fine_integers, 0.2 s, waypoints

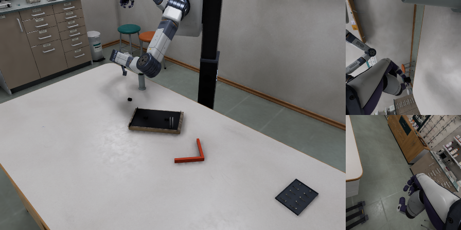R 549 -300 340, 0 0 -100, 99 17 0, 9, tips 17 30 106, 18 65 108, 6 44 74, -10 40 66, -21 39 59. L 435 128 90, 57 -52 -64, 67 74 0, 2, tips 15 -36 124, 16 -60 125, 6 -45 62, -10 -43 56, -22 -42 51. Base. Camera -231 1634 856, 18 -79 -59, -98 -22 0
54944,-29994,34035,20224,24024,-35,929,1713,2988,10635,1751,6460,10782,620,4374,7383,-971,4009,6557,-2104,3924,5926,43457,12834,9001,8309,21409,-3871,174,1517,-3573,12366,1571,-5954,12454,629,-4539,6241,-1011,-4345,5574,-2188,-4176,5069,0,0,0

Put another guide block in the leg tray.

54944,-29994,34036,20224,24024,-34,953,1703,2985,10635,1778,6498,10765,617,4389,7409,-975,4079,6534,-2118,3864,5935,43316,13174,9079,8282,21615,-3893,0,1611,-4457,12128,1686,-5111,12189,621,-4465,6310,-1018,-4306,5579,-2139,-4156,5099,-2,1,0
